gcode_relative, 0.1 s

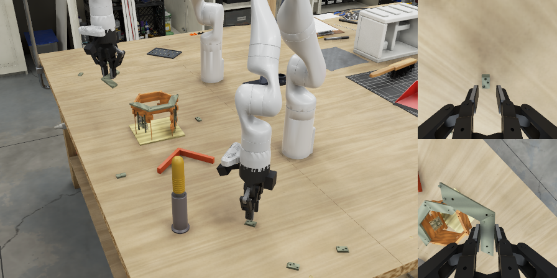R 559 -62 227, 0 2 -100, 66 -75 -2, 22. L 366 579 54, 0 0 -100, -76 -66 0, 30. Camera 864 1395 827, -36 -78 -51, -91 42 0

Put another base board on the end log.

T1 G91 G1 X-14.1 Y2.1 Z-4.5 A0.3 B0.1 C-5.6 S0.2
